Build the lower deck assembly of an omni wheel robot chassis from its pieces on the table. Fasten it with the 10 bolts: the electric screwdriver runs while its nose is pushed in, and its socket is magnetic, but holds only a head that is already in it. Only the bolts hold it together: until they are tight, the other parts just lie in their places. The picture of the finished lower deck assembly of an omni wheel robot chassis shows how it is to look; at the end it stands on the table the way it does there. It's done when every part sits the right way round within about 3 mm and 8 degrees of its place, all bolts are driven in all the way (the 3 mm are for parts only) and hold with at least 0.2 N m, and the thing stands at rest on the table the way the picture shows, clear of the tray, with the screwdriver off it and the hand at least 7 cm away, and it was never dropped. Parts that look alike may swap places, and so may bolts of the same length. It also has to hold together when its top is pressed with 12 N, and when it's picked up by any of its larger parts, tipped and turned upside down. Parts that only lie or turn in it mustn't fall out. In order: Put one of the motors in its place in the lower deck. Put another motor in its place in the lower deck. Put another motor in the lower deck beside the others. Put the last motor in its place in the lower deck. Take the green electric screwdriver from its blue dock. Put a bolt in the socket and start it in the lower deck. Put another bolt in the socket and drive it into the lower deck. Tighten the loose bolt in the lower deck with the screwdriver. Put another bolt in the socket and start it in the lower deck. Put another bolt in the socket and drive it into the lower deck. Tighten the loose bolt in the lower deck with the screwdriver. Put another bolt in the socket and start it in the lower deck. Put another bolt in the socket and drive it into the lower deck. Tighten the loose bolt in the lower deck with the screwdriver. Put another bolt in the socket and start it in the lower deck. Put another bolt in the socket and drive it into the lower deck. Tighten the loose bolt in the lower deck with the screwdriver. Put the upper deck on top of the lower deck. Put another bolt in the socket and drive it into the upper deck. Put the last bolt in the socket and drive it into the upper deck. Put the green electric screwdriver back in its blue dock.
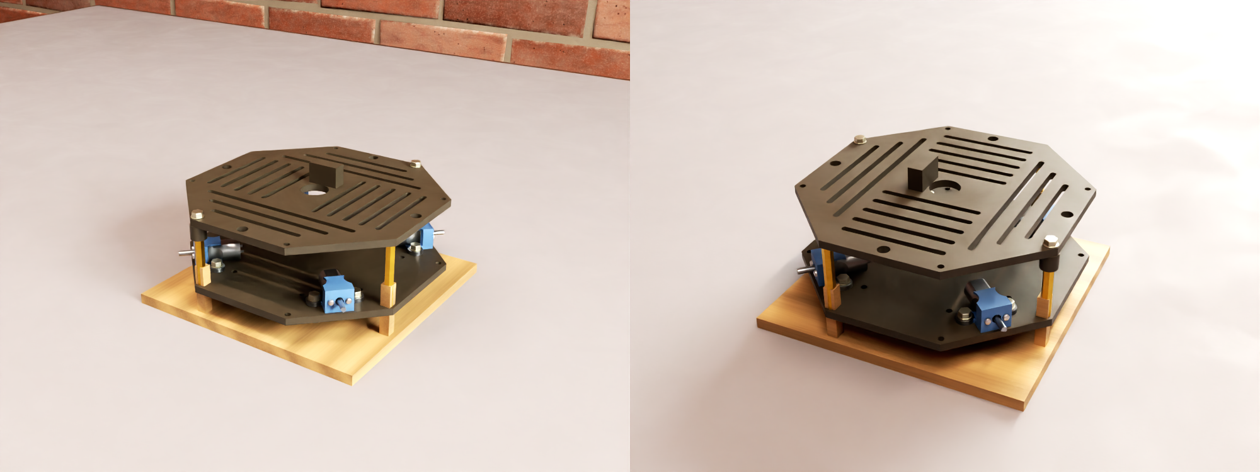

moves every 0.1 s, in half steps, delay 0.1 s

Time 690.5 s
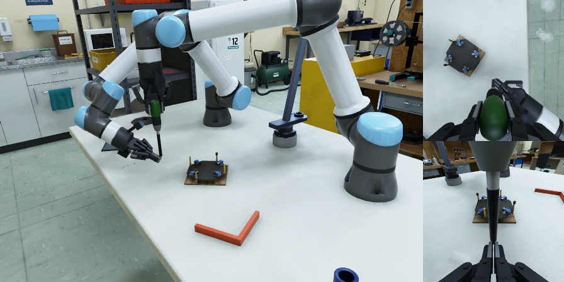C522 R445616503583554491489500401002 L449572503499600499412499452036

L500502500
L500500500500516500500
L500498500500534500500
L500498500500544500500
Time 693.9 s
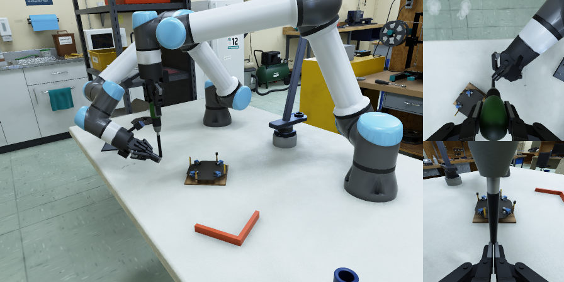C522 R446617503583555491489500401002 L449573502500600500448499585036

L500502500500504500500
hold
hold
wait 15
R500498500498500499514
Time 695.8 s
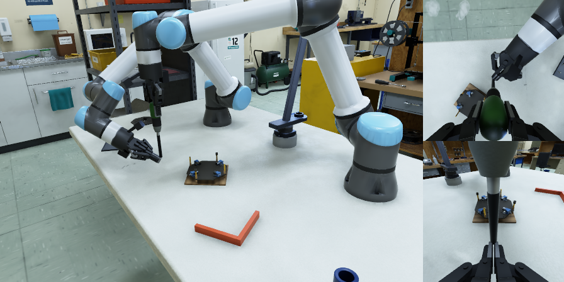C522 R446617503583555491489500401002 L449573502500600501449499586036

hold
R500500500
R500502500502500501489 L500488500
L500476500
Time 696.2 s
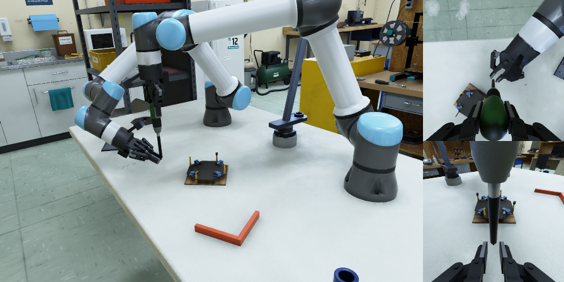C522 R446617503583555491489500401019 L449573502500600501449499586036

L508476496500496500500
R500500500 L521484488500492500500
R505498496500494497500 L539492479500484500500
R514498490501488496500 L559500471500476500500
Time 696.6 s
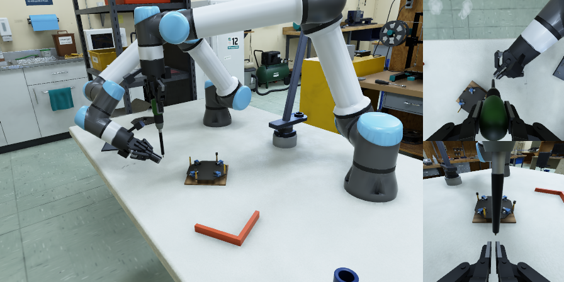C522 R446616502584554492491500400007 L454570500500600501443499582036

R529498483505480493500 L572506463500472500500
R542496475506468492500 L580506458500468500500
R555496473507462490500 L579508460500468497500
R566498478507464490500 L575506462500470497500
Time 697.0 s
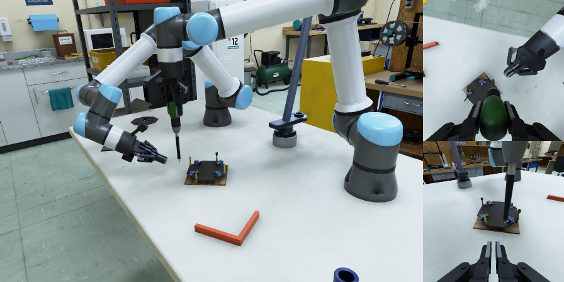C522 R454616498586550512512504401007 L471572491499600501426499567036

R573504490506474492500 L558514469498476499500
R573512504 L538526480500484500500
R562522512501498498500 L518536491
R551526511 L507532497
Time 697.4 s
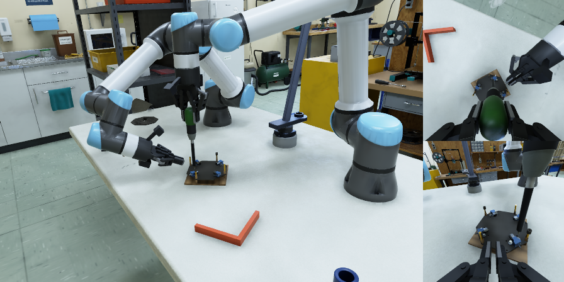C522 R470618498586546524524506403007 L480577486499600501418499557036

R533524508 L502522501498500499500
R519518504
R509516501 L500500500
R504514501
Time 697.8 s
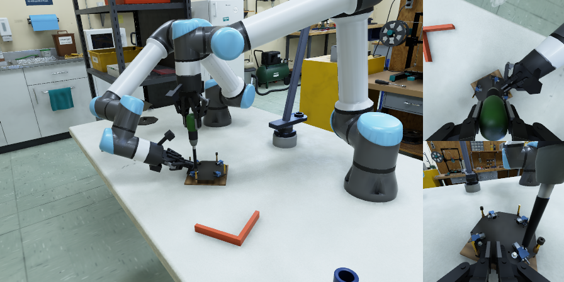C522 R475623499586546523524506403007 L481580487500600500418500557036

R502510501
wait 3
R502510501
hold
hold
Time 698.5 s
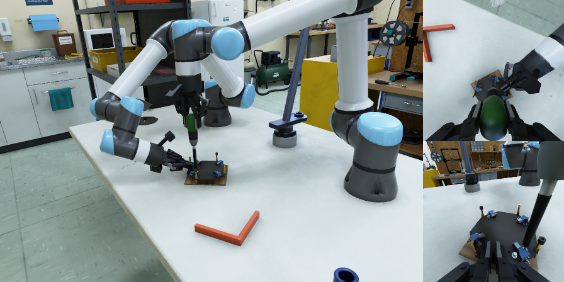C522 R475623499586545523523505403006 L481580487500600500418500557036

hold
hold
hold
hold
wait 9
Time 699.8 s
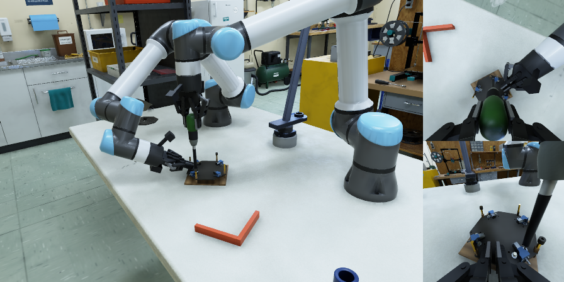C522 R475623499586545523523505403006 L481580487500600500418500557036

hold
hold
hold
hold
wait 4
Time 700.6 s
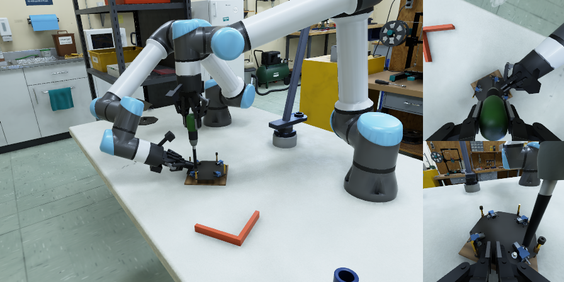C522 R475623499586545523523505403006 L481580487500600500418500557036

hold
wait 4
L498500499
L498502499
L498504499
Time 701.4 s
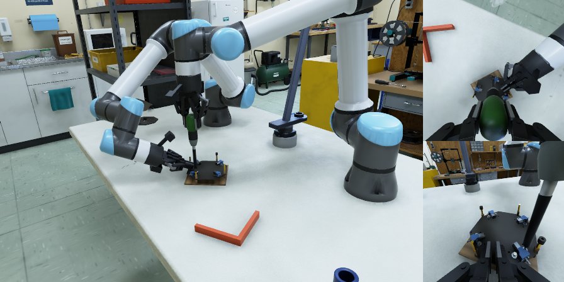C522 R475623499586545523523505403006 L480581486500600500418500557036

L500504500
L500504500
L500502500
hold
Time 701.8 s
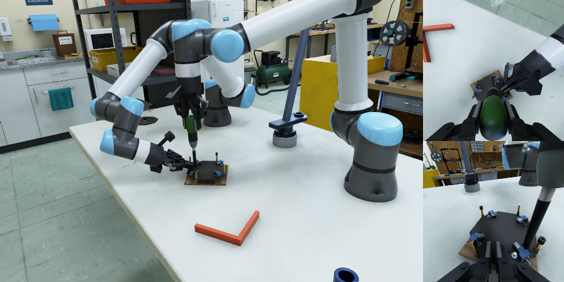C522 R475623499586545523523505403006 L480582486500600500418500557036

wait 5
L500500500
L500502500
L500502500
hold
L500500500
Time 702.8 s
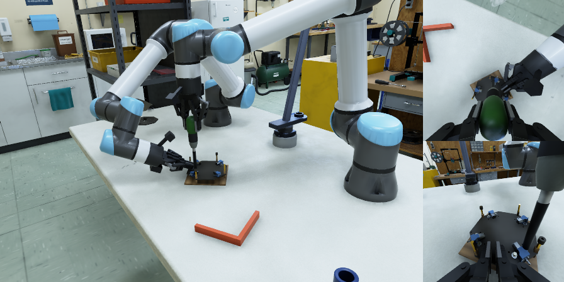C522 R475623499586545523523505403006 L480582486500600500418500557036

hold
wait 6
L500500500
L500502500
hold
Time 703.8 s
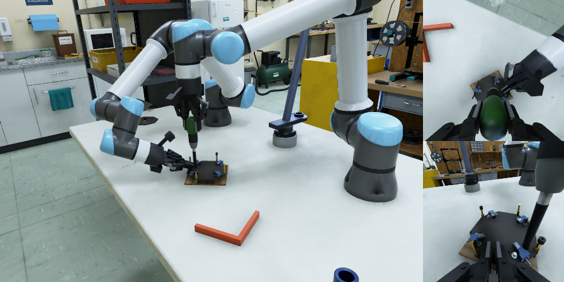C522 R475623499586545523523505403006 L480583486500600500418500557036

L500500500
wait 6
L500502500
L500506500
L500512500
L500512500
hold
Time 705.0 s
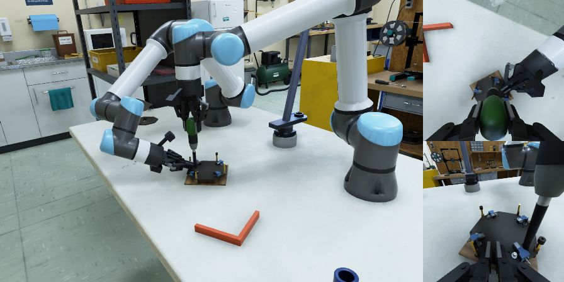C522 R475623499586545523523505403006 L480583486500600500418500557036

hold
hold
hold
hold
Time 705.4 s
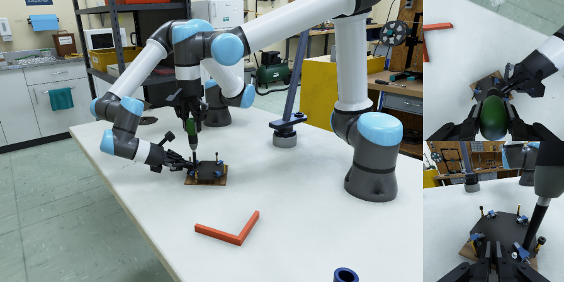C522 R475623499586545523523505403006 L480583486500600500418500557036

hold
hold
hold
L500506500
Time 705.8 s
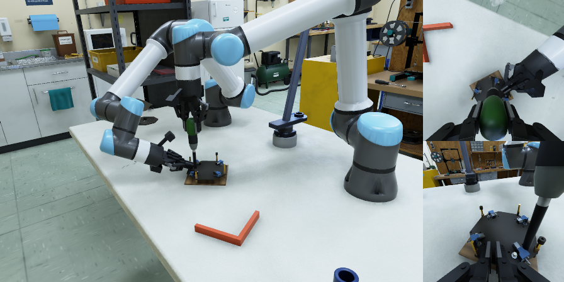C522 R475623499586545523523505403006 L480583486500600500418500557036

L500502500
L500498500
hold
hold
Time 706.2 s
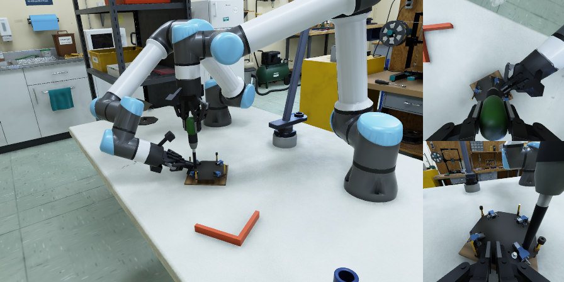C522 R475623499586545523523505403006 L480583486500600500418500557036

hold
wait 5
L501502498502500501500
L504502498502500504500
L507504497504500505500
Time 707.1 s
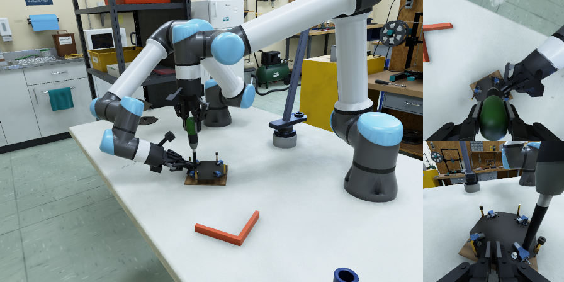C522 R475623499586545523523505403006 L481583486499600501418499557036

L507504497504500505500
L507504497504500505500
L505502496504500505500
L504502498
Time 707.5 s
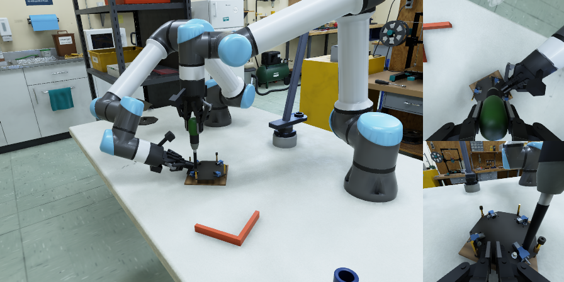C522 R475623499586545523523505403007 L482583485495600503418494557036

hold
L500504500
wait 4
L500506500
L500510500
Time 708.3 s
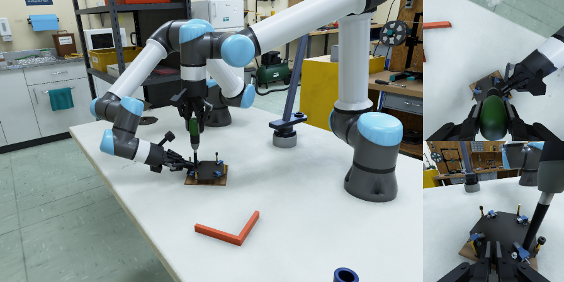C522 R475623499586545523523505403006 L482583485495600503418494557036

hold
hold
hold
L500508500
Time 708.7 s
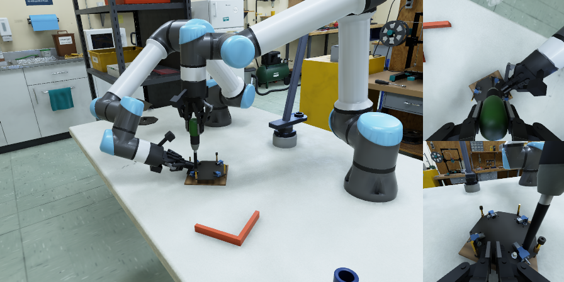C522 R475623499586545523523505403006 L482584485495600503418494557036

hold
hold
hold
hold
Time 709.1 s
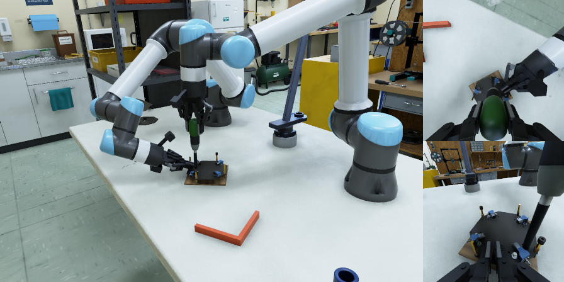C522 R475623499586545523523505403006 L482584485495600504418494557036

hold
L500508500
hold
hold
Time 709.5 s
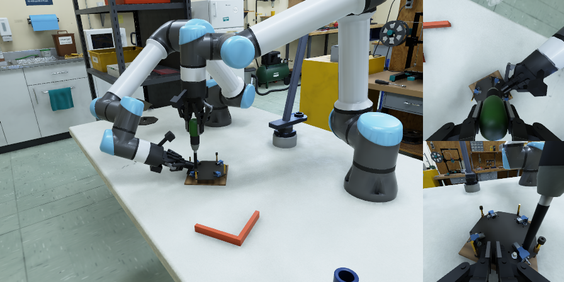C522 R475623499586545523523505403006 L482584485495600504418494557036

hold
L502508501
hold
hold
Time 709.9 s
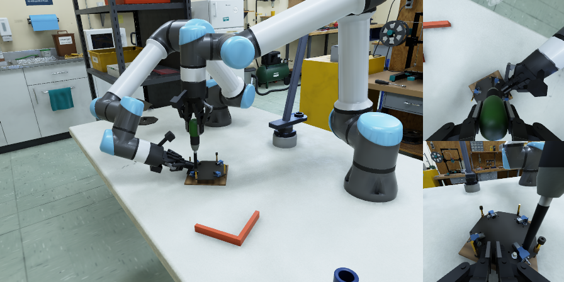C522 R475623499586545523523505403006 L482584485495600503418494557036

hold
L500508500
hold
L500508500
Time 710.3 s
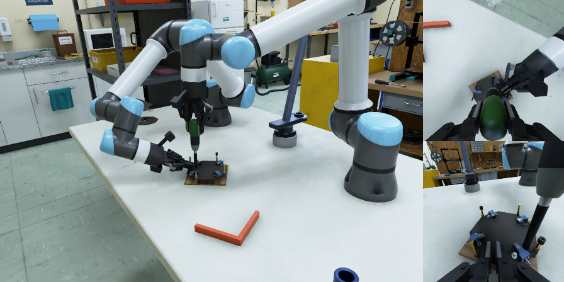C522 R475623499586545523523505403006 L482584485495600503418494557036

hold
hold
hold
hold
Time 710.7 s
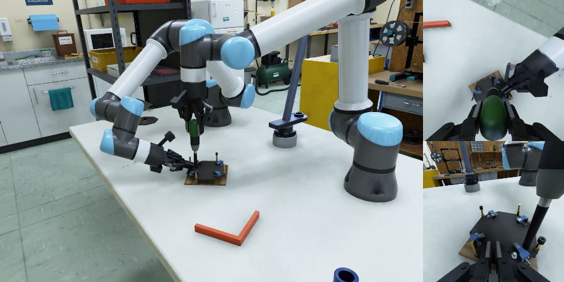C522 R475623499586545523523505403006 L482584485495600503418494557036

L500508500
hold
hold
L502508501
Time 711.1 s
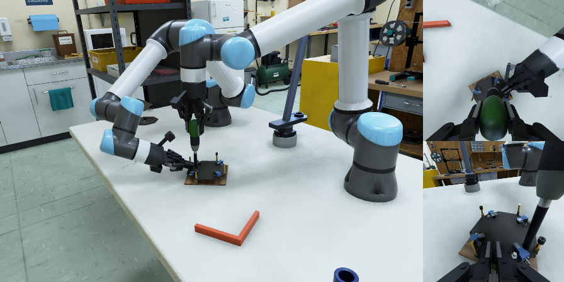C522 R475623499586545523523505403006 L482584485495600504418494557036

hold
L500508500
hold
hold
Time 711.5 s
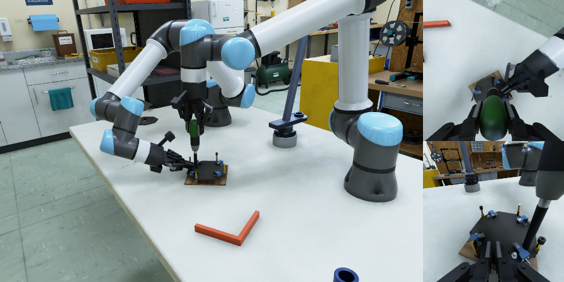C522 R475623499586545523523505403006 L482585485495600504418494556036

hold
hold
hold
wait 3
L502504501
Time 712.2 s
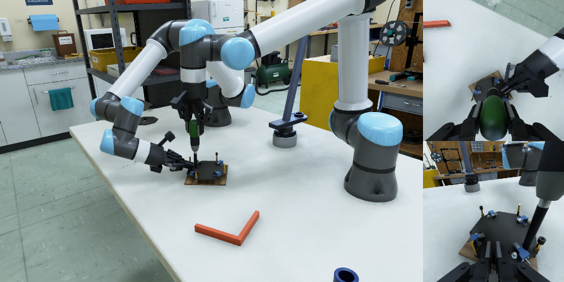C522 R475623499586545523523505403006 L482585485495600504418494557036

L502496501
L502492501
L500492500
L500490500
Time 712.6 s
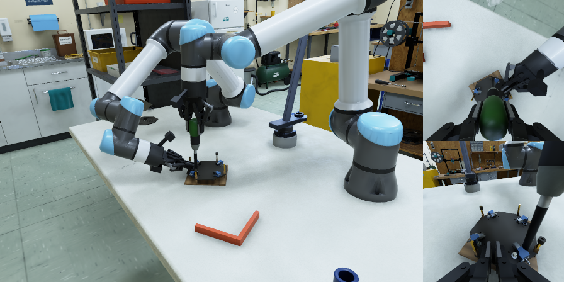C522 R475623499586545523523505403006 L482583485495600503418494557036

hold
hold
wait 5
L500496500
L500490500
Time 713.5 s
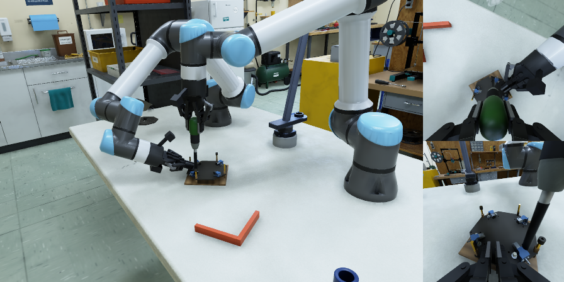C522 R475623499586545523523505403006 L482583485495600504418494557036

L498484503
L492488509497500498500
L485494519493500495500
L479498527493500493500
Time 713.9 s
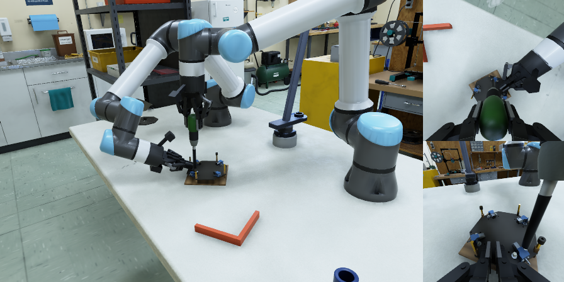C522 R475623499586545523523505403006 L481581487497600501418497557036

L476498532491500492500
L479502527490500493500
L485500519493500495500
hold
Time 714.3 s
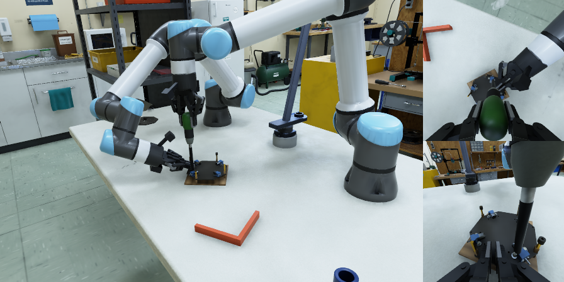C522 R475623499586545523523505403006 L476581493502600495418505557036

hold
L500500500
hold
hold
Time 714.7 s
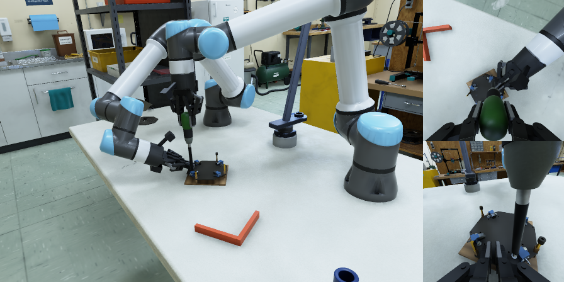C522 R475623499586545523523505403006 L476581493502600495418505557036

hold
hold
hold
L500498500
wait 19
L500502500
L499504502
L499504502
L500504500
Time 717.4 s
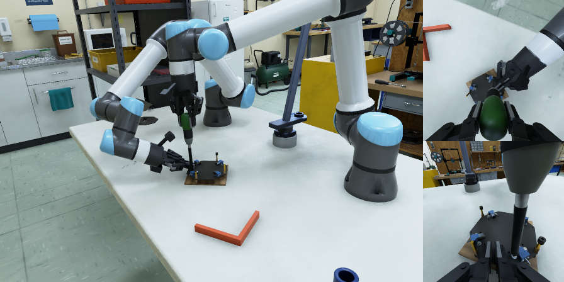C522 R475623499586545523523505403006 L476581493502600495418505557036

L501504498
L501502498
L501502498
L500506500
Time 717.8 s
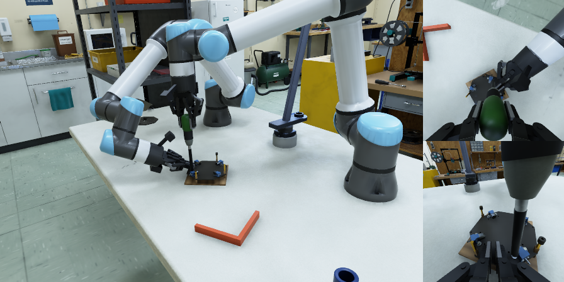C522 R475623499586545523523505403006 L476582493502600495418504557036

L500508500
L500508500
L500504500
L500506500
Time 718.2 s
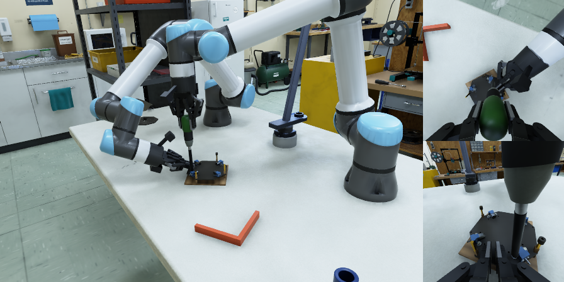C522 R475623499586545523523505403006 L476583493502600495418505557036

L500508500
L500510500
hold
hold
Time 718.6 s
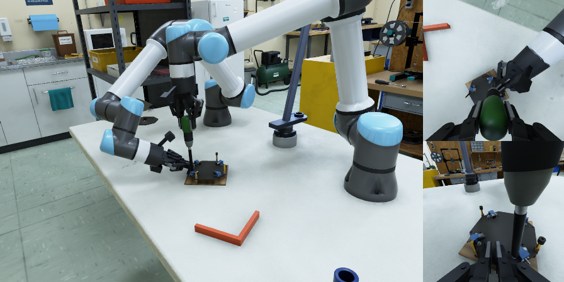C522 R475623499586545523523505403006 L476584493502600495418505557036

hold
hold
L500508500
hold
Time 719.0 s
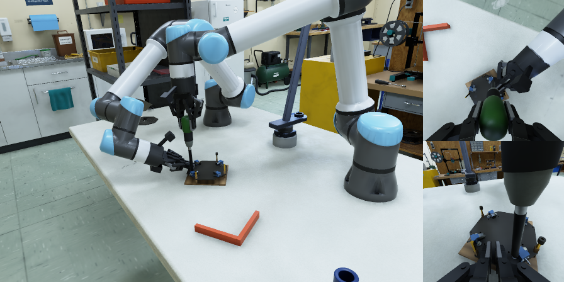C522 R475623499586545523523505403006 L476584493502600495418505557036

hold
L502508501
hold
hold
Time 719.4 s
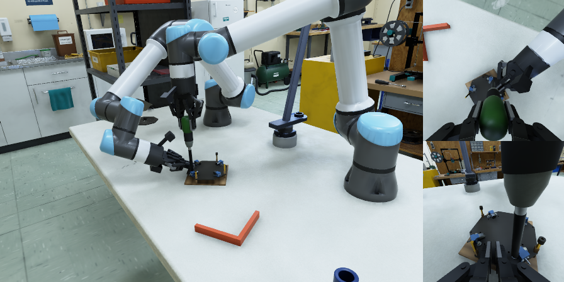C522 R475623499586545523523505403006 L476584493502600494418505557036

L500508500
hold
hold
L500508500
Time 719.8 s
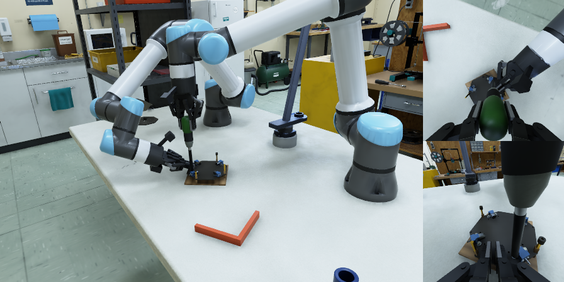C522 R475623499586545523523505403006 L476584493502600495418505557036

hold
hold
L501508498
hold
